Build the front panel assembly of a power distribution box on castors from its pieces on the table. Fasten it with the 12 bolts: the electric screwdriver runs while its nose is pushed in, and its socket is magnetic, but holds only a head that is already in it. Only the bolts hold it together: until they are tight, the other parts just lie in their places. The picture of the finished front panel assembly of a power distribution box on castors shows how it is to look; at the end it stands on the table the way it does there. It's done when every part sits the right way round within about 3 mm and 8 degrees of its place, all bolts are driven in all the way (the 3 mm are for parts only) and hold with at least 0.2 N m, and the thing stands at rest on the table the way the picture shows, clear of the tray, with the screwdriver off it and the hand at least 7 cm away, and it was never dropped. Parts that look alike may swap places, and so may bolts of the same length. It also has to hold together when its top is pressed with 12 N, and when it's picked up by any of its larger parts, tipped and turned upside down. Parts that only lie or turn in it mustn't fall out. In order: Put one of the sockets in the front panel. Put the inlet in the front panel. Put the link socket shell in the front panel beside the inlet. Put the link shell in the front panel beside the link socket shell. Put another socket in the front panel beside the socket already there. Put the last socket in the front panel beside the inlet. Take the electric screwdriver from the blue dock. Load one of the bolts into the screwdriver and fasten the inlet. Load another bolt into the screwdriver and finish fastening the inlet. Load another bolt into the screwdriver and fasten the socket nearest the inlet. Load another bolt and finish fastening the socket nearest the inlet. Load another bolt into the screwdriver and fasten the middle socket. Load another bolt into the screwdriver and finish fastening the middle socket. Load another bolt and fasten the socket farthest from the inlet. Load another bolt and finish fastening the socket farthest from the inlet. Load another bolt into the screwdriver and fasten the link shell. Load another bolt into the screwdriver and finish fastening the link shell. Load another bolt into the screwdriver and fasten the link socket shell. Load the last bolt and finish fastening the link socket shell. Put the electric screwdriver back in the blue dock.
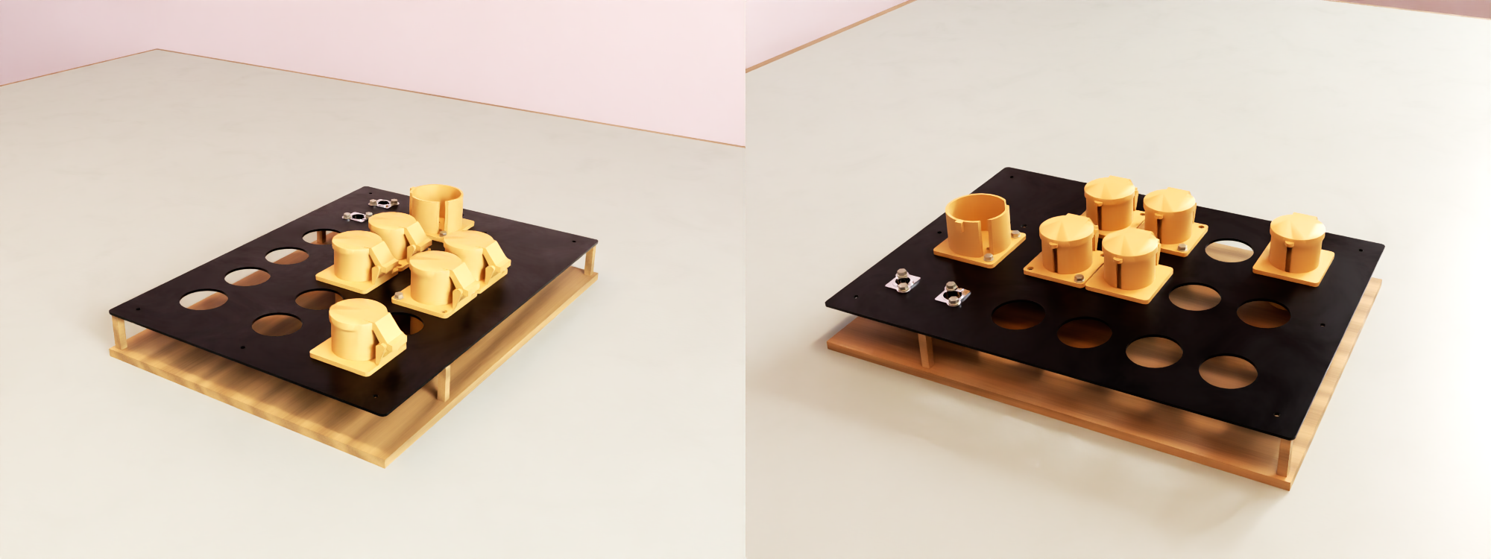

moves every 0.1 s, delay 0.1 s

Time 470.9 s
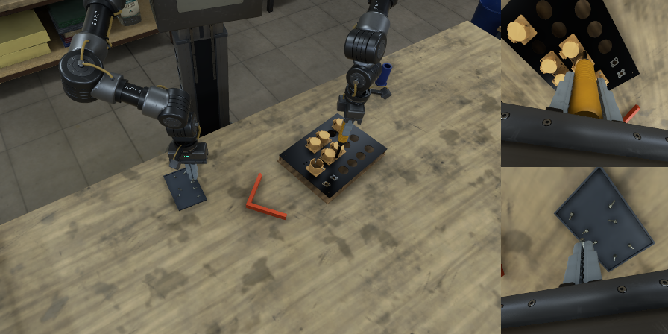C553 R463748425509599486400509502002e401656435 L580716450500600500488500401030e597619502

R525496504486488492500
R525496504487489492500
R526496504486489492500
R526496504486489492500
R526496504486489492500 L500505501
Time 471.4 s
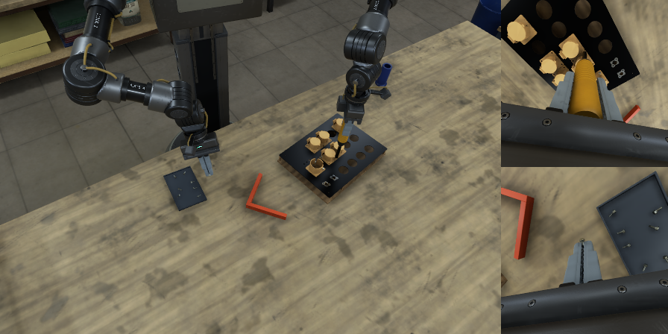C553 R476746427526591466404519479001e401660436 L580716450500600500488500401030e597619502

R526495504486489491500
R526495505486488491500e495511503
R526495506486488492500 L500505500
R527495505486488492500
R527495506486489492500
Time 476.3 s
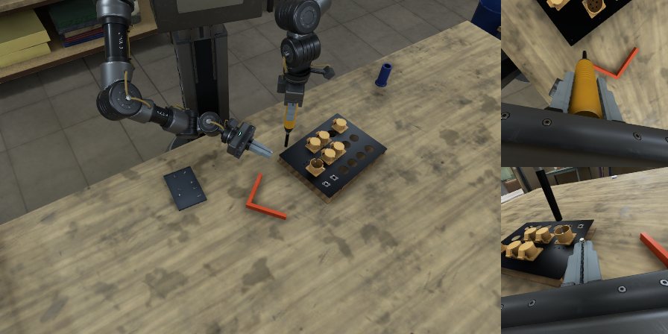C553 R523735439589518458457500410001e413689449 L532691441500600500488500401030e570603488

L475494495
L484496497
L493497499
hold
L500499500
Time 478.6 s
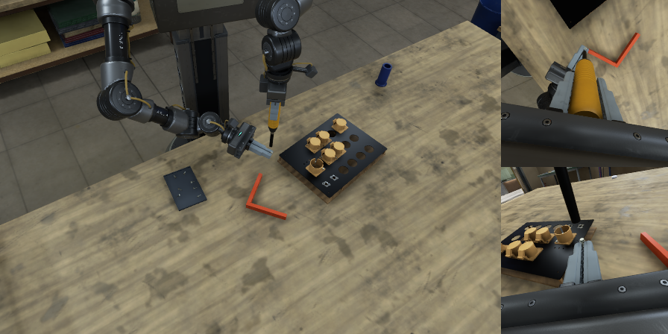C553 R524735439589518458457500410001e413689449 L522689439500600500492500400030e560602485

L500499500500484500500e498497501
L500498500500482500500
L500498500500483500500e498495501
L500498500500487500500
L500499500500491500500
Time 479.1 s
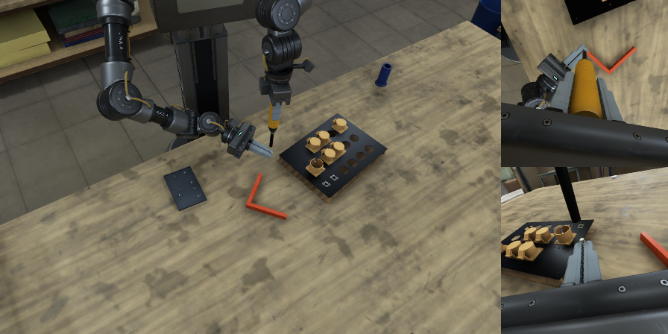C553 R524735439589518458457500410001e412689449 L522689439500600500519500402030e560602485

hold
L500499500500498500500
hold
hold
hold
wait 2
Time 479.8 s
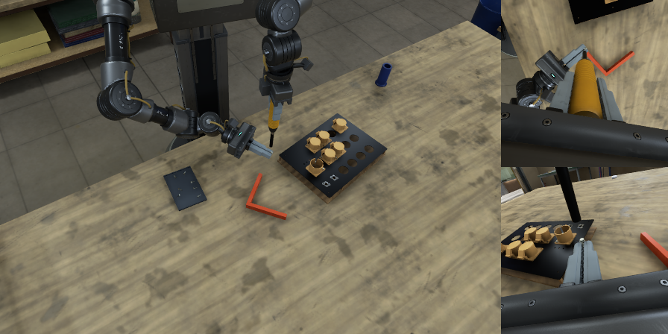C553 R524735439589518458457500410001e413689449 L522689439500600500525500403030e560601485

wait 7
L500499501
L500502501
L501506501
L502510500
L503513500
L502511500
L501508501
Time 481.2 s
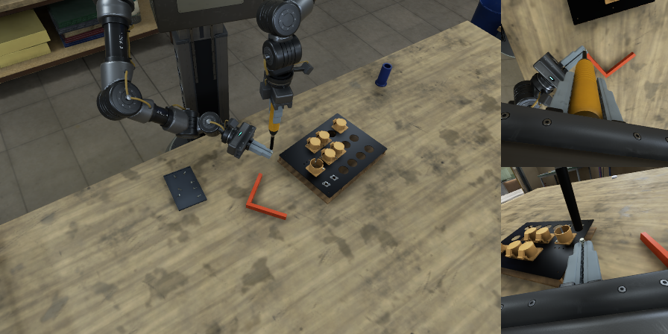C553 R524735439589518458457500410001e413689449 L523693439500600500525500403030e560604484

L500504500
L500503501
L499502501
R500499500 L500502501
L499502500
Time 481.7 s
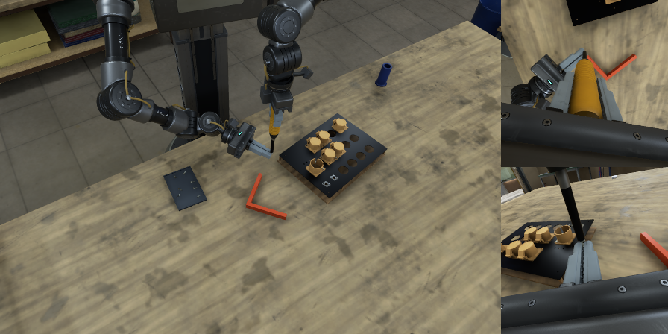C553 R524735439589518458457500410001e413689449 L523696439500600500525500403030e561606483

L500503501
L499505501
L500507501
L500506501
L500504501500500500500
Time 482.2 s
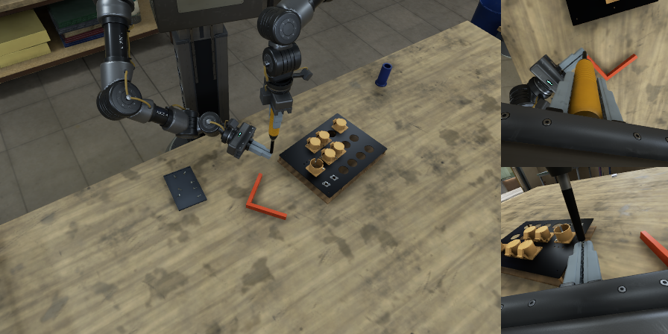C553 R523736439589519458457500410001e413689449 L523697439500600500525500403030e561607483

L500501501
L500498501
L500497501
hold
L500500501
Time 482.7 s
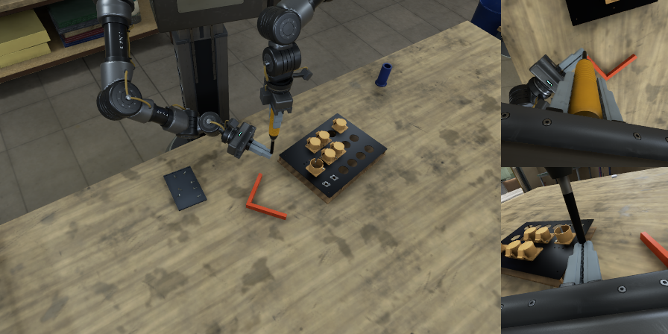C553 R524735439589518458457500410001e413689449 L523697439500600500525500403030e561607483

hold
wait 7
R500500500500500500514
R500500500500500500508
hold
hold
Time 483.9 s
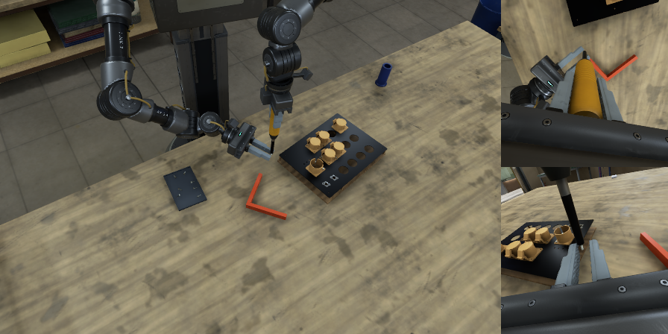C553 R524735439589518458457500410010e413689449 L523697439500600500525500403030e561607483

R499500501
hold
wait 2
L500498500
L500496500
L500493500
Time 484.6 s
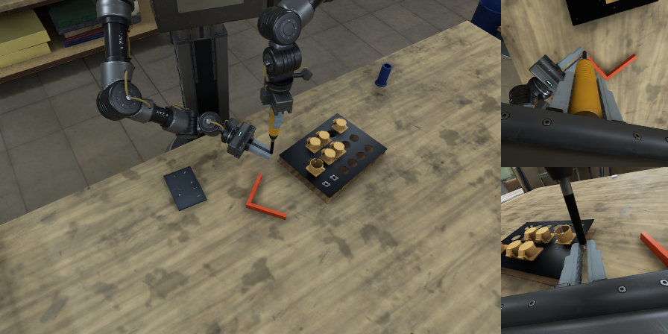C553 R524735439589518458457500410009e412689449 L523697439500600500525500403030e561607483

L500491500
L500490500
L500491501
L500493501
hold
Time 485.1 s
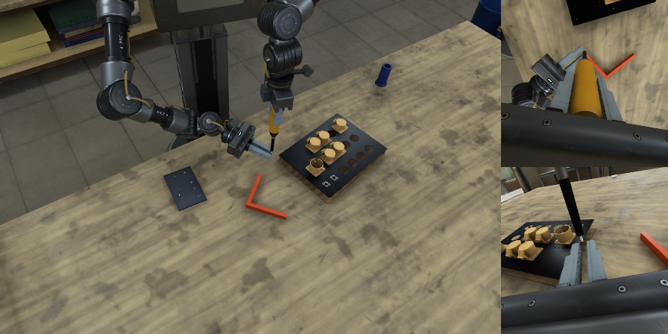C553 R524735439589518458457500410009e412689449 L523694439500600500525500403030e561605484

L500498500
hold
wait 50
R496499502 L503498502
R491498504 L508497505
R484498504504500500500 L519497510500502500500
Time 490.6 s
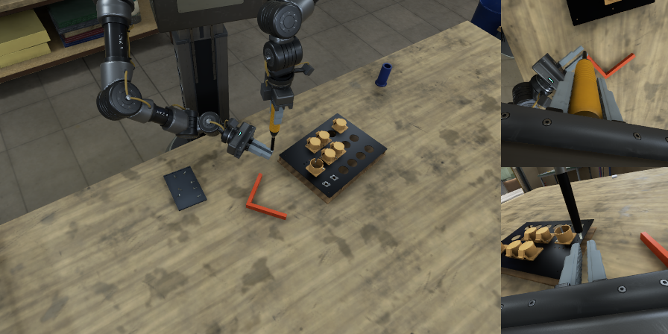C553 R523735439589518458457500410009e412689449 L523693439500600500525500403030e561604484

R479499504510501500500 L530499516500504500500e528494515
R477502500518502501500 L541502522500507500500
R478504497525503501500 L548505526500510500500
R480505494528503502500e477476487 L550507527500512500500
R480505493529503502500 L550509528501513500500
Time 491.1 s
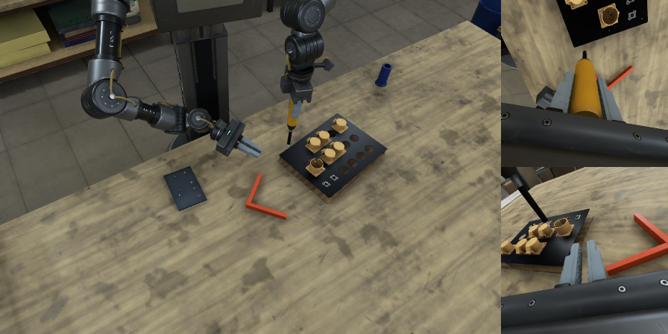C553 R514736440588527461455520413009e402685446 L539694447500600500516500401030e576603492

R480505493528503502500 L549509527501514500500e537501530
R478505493529504502500 L550509526500514500500
R479505494528506502500e483477492 L543511523500512500500
R479504493528508503500 L535516519500509499500
R480505493527509504500 L522521512500505499500
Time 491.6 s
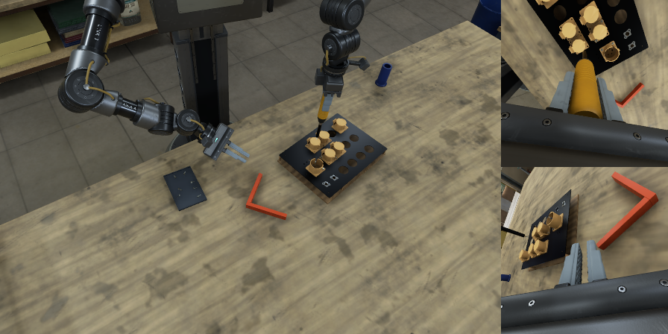C553 R503738437585545473449557436009e391673441 L564699459499600500493500400030e595605506

R479505492526511504500 L510524505500502500500
R479506493526513505500 L501522500
R479505493525514506500 L499517499
R480505494524515507500e496482495 L498511500
R480504493523516508500 L499507501e498502496
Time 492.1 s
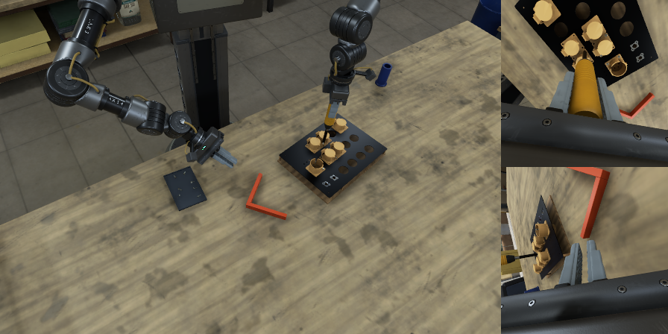C553 R493741433577561481436573477009e385666440 L569710462500600500488500401030e599612507

R480504493522517508500 L498503501
R480504492521518509500 L499501500
R480505493520519509500
R481504493519520509500 L499499500
R481504494518521509500
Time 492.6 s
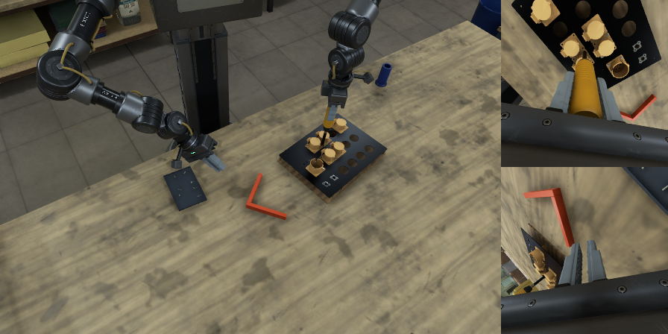C553 R483743430563576486427564524009e385658438 L569713462500600500488500401030e599613506

R481504493517522509500
R481503493515523509500
R481504494514524509500
R481503494513525509500e508491496
R481503493512525509500
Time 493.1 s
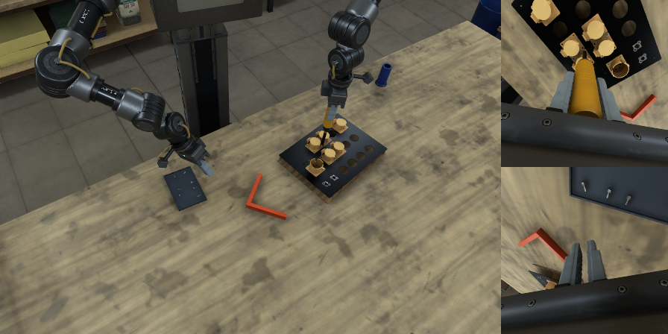C553 R474745427546588489438541566009e386655437 L569713462500600500488500401030e599613506

R482503493511525509500
R482503494510526509500
R483503494509526509500
R482503494508526510500
R482503494508526510500
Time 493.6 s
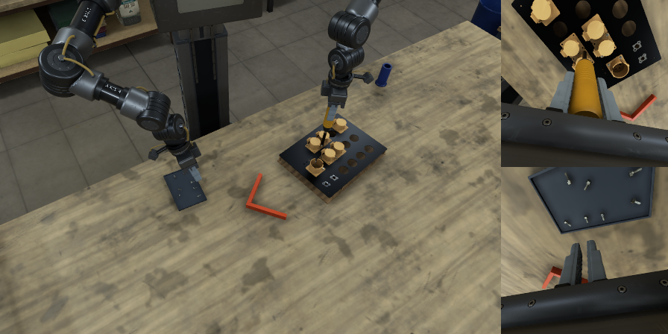C553 R465747423528595490469519593009e390652435 L569712462500600500489500401030e599613506

R482503495508526510500e516496497
R482503495507526510500
R483504496507525510500
R485506496507523509500
R487510497506520508500
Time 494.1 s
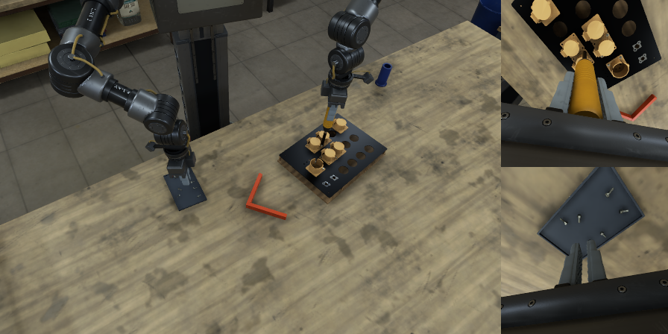C553 R456749421508600495511504599009e397651434 L569713462500600500488500401030e599613507

R491513498504513505500
R495514499501506503500
R499510500500501501500
hold
hold
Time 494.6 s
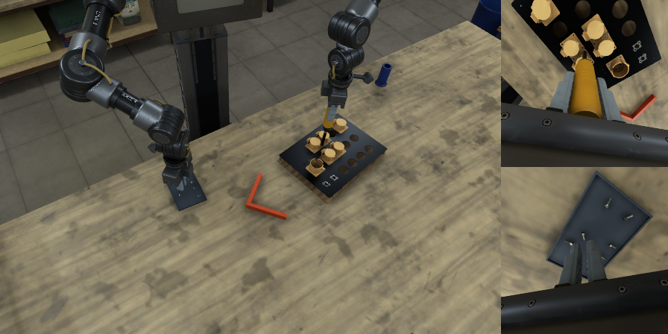C553 R452754420500600500530500595009e401655435 L569713462500600500488500401030e599613507

hold
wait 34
R499502500500501500500 L500500500
R499505500500502500500 L500502500
R500508500500503500500 L500503500
R500510500500504500500
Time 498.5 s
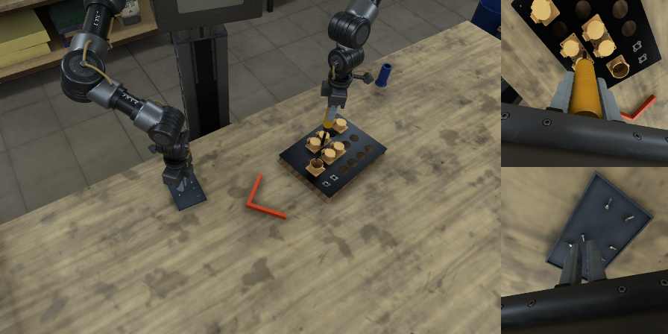C553 R452755420500600500531500595009e401656435 L569713462500600500489500401030e599613506

R500509500
R500507501 L499500501
R500505501
R500504500
R500503500
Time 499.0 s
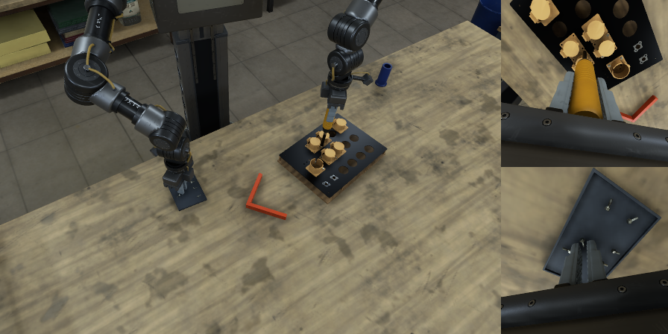C553 R452759420500600500534500594009e402659435 L569714462500600500489500401030e599614506

hold
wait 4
R500501500500500500491
L500500500
L500502500
L500503500
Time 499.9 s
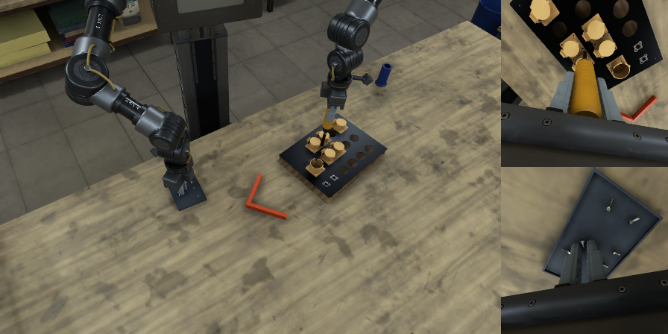C553 R452760420500600500535500594009e402659435 L569714462500600500488500401030e599614506

L500503500
hold
L500503500
hold
L500502500
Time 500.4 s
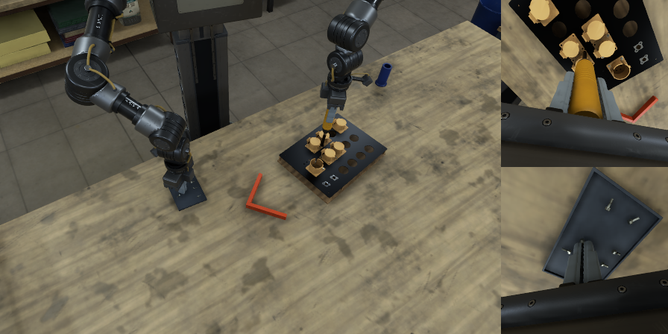C553 R452760420500600500535500594001e402659435 L569715462500600500489500401030e599615506

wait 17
R500498500 L500503500
R500492500 L500505500
R501483500499499499500
R502475500499498499500e493481497 L500505501
R505475501497492497500
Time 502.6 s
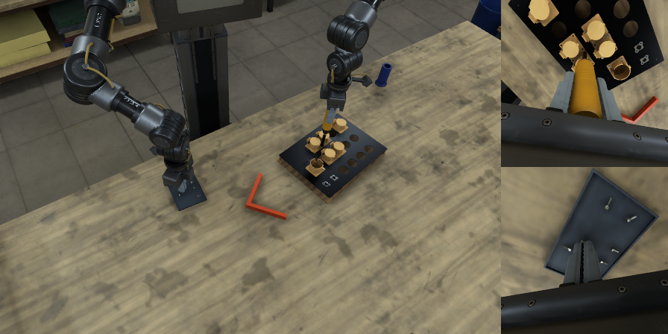C553 R452757420500600499534500594001e401657435 L569715462500600500489500401030e599615506

R511480502496485495500 L500505501
R515489504494478493500 L500505500
R518493504493476491500 L500505500
R518496505492475490500
R519497505492474490500
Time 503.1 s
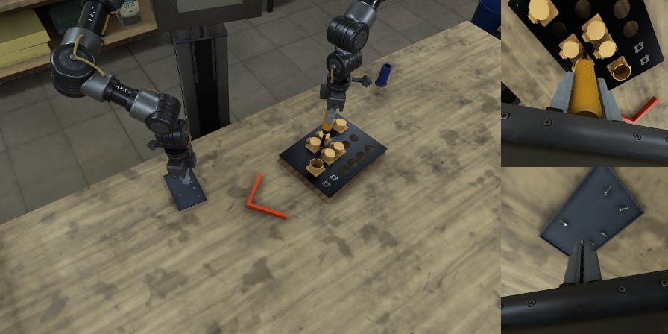C553 R458748421511599492508507599001e397652434 L569716462500600500489500401030e599615505

R519498505492474490500e487501502
R520498505492474490500
R520498505491474490500 L500505500
R520497506490475491500
R520497506489475491500
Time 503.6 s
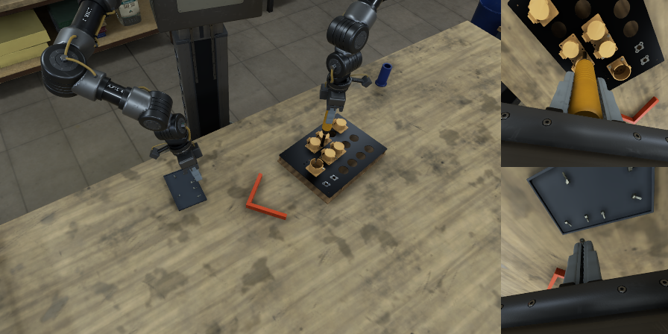C553 R467747424531594488467523592001e390653435 L569716462500600500489500401030e599615505

R520497505488476491500
R520497505487476492500e494504502 L501505500
R521496506486476492500
R522496506485477492500
R521497506484478492500 L500505501
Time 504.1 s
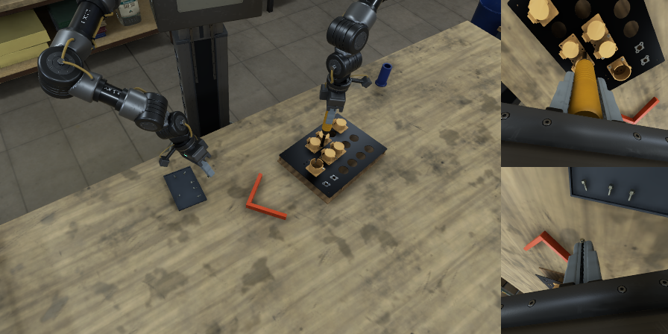C553 R477745426549586485438547564001e388655437 L569716462500600500489500401030e599615505

R521496506482479492500
R521496506480480492500
R521496506479481492500e501511502 L500505500
R521496506479482493500
R522495506478483493500
